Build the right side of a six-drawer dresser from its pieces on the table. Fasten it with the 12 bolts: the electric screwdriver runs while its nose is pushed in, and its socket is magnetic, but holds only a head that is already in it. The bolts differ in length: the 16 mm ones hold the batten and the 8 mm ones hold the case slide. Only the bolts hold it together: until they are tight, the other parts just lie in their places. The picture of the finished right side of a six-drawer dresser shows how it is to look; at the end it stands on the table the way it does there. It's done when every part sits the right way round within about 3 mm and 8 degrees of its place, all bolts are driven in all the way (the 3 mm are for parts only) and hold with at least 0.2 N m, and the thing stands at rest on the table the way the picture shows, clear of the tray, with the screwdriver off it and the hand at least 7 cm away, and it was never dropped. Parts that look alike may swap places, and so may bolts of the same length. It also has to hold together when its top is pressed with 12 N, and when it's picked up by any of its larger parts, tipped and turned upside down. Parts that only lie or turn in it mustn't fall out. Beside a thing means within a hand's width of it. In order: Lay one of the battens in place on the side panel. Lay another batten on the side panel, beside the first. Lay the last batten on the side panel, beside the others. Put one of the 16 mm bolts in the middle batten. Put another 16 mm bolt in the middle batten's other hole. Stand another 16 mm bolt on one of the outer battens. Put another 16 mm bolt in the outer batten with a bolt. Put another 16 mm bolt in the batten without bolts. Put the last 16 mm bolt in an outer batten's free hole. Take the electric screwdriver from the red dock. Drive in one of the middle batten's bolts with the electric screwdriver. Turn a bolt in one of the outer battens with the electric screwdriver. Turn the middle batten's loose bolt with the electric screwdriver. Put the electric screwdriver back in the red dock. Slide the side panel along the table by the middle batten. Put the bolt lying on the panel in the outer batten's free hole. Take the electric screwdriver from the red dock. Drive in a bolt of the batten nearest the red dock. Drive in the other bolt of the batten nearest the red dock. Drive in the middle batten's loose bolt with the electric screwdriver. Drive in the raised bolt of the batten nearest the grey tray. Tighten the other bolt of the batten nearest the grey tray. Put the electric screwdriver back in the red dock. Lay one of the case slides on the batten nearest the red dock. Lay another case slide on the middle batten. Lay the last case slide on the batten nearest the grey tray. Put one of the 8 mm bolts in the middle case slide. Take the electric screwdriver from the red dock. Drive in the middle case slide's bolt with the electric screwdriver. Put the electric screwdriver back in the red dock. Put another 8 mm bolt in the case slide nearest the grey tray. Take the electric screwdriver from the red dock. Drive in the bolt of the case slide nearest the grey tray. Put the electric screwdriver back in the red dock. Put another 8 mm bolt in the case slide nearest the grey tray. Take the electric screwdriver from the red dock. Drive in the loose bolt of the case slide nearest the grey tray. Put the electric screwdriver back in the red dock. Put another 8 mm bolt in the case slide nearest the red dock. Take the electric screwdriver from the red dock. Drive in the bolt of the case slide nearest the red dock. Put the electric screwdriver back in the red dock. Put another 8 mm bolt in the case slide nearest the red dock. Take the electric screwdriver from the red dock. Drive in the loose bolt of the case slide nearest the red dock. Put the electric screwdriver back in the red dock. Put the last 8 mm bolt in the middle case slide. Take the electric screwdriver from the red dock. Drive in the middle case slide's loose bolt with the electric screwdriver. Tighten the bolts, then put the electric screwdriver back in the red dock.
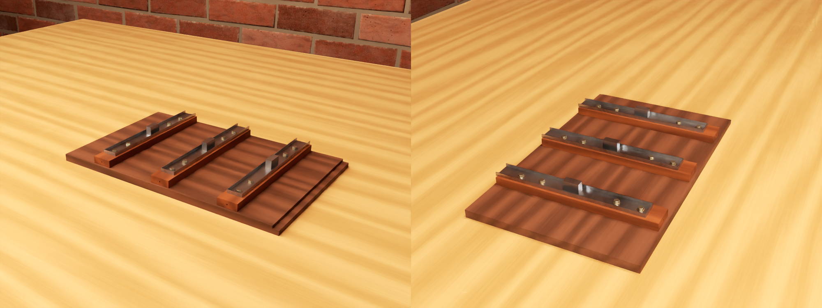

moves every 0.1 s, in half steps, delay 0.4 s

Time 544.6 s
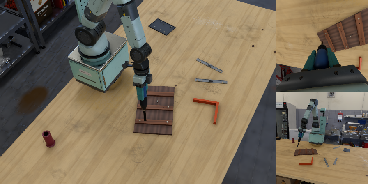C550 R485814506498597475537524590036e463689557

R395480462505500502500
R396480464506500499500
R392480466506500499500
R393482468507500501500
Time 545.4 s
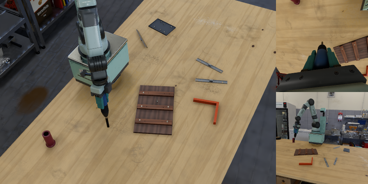C550 R440806491498599485537515592036e436684549

R388486476507500501500
R385486480507500501500
R388486481505500502500
R387486484506500499500
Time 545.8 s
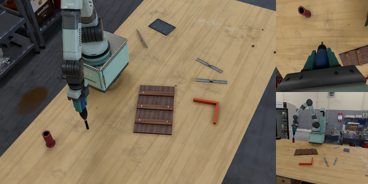C550 R417803485497599490536510593036e427685546

R395488486506500499500
R401490490507500501500
R417492492
R433496493503500501500
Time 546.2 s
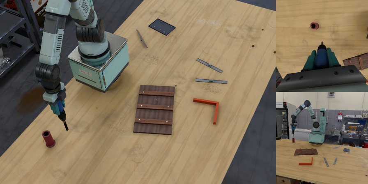C550 R394800481497600495536506593036e420687540

R456506496
R478514499
R493510499
R498504501
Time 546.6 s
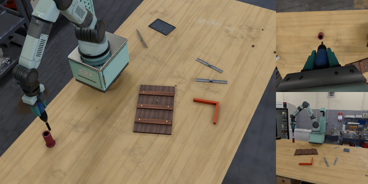C550 R375799479497600499536502593036e412691535

R500498500502500499500
hold
hold
hold
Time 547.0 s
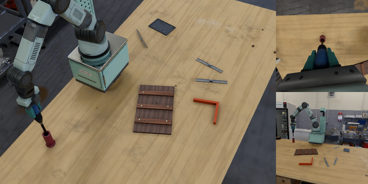C550 R370801479497600500536501593036e408693532

hold
hold
hold
hold
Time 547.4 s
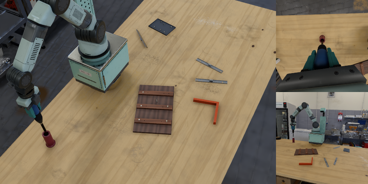C550 R370801479498600501536500593036e408693532

hold
hold
hold
hold
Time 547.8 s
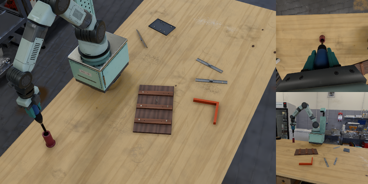C550 R370801479498600501536500593036e408693532

hold
R500500500
R500514500501500502500
R498532501502500504500
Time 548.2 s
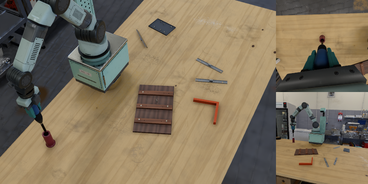C550 R370801479498600501536500593036e408693532

R500550500502500504500
R500560500500500504500
R500562500
R498560501501500502500
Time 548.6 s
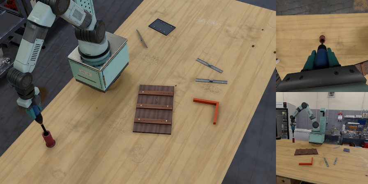C550 R370803479497600501536500593036e408693531

R498550501
R501540502
R500530500
R500522500
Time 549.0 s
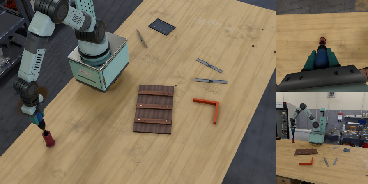C550 R370816479494600501536501593036e407698525

R500518500
R501516502
R500512500
hold
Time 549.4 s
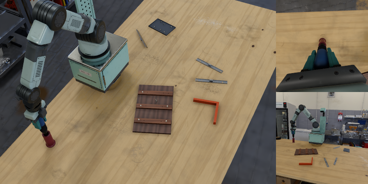C550 R370824479494600502536501593036e404703520

hold
hold
hold
hold
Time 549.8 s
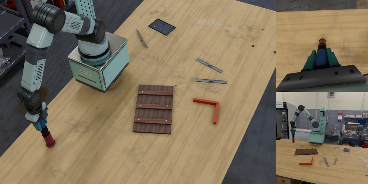C550 R370828479494600502536501593036e403705518

hold
hold
hold
hold
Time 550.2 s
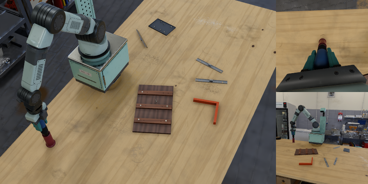C550 R370828479494600502536501593036e403705518

hold
hold
hold
hold
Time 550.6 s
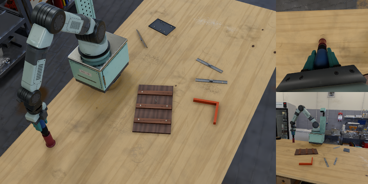C550 R370828479494600502536501593036e403705518

hold
hold
hold
hold
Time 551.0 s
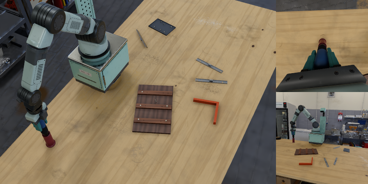C550 R370828479494600502536501593036e403705518

hold
hold
hold
hold
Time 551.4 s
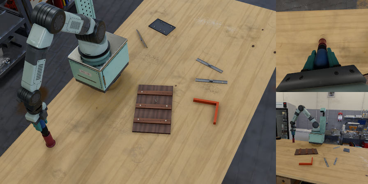C550 R370828479494600502536501593036e403705518

hold
hold
hold
hold
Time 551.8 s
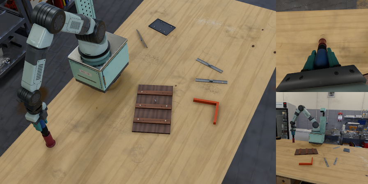C550 R370828479494600502536501593036e403705518

hold
R500500500500500500522
hold
hold
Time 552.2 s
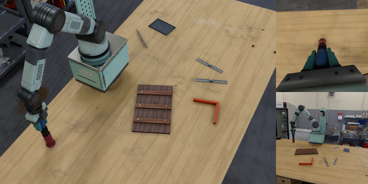C550 R370828479494600502536501593036e403705518

hold
R501492502
R501472502
R500448500
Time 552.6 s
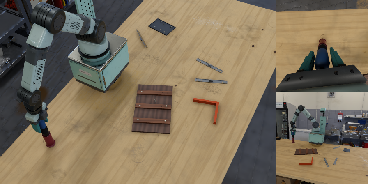C550 R370828479494600502536501593057e403705518

R499426498
R504416498500500500486
R519424494
R541446488500498500500
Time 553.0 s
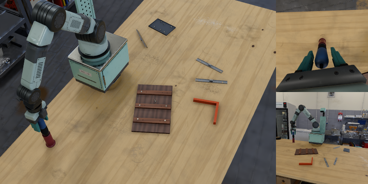C550 R370824479494600502536501593058e404703519

R570484481502496499500
R594516479502496499500
R605528480499496498500
R610528485499494498500
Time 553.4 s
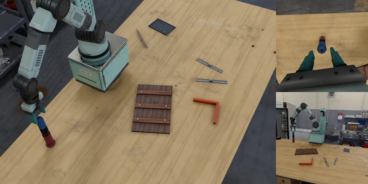C550 R372808478494600501536501593046e408696528

R608528490
R606528496499496498500
R607528499499494498500
R607528504499494498500
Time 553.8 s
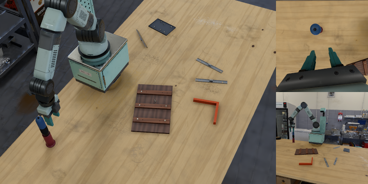C550 R392810474495600501533501594044e416695527

R606530511499494498500
R605530518
R603530523499496498500
R601530529499494498500
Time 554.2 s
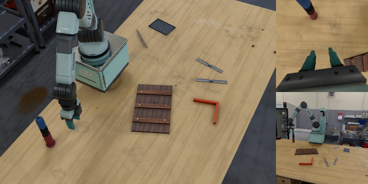C550 R414816473495600501529501596044e426695525

R600530536501494497500
R598530541501494497500
R598532545499494498500
R597534548500494500500
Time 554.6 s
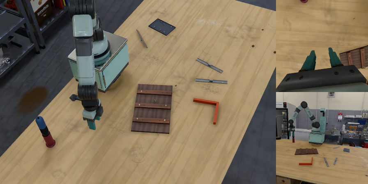C550 R435823477496600500526501597044e436697523

R591534555500494500500
R587534561499494498500
R583532566499496498500
R579534572501496497500
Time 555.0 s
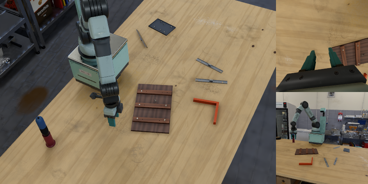C550 R456829485497600500522501598044e447699524

R572532575501494497500
R571534582501494497500
R565532585499494498500
R559532585499494498500
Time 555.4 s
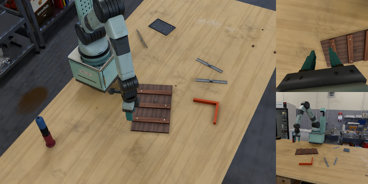C550 R474836498497600500519501598044e460702527

R549530579499494498500
R541528571
R530528561502496499500
R521528545
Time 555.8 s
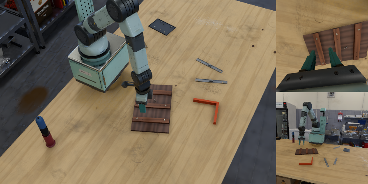C550 R488843515499600499514501599044e473706532

R512526525
R507522510
R503514501
hold
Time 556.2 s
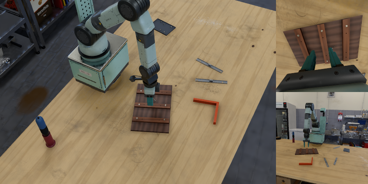C550 R496849529499600500511500599044e484710539

hold
hold
hold
hold
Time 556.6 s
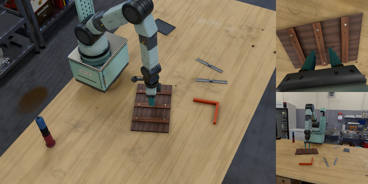C550 R497853531500600500511500599044e487714539

hold
hold
hold
hold
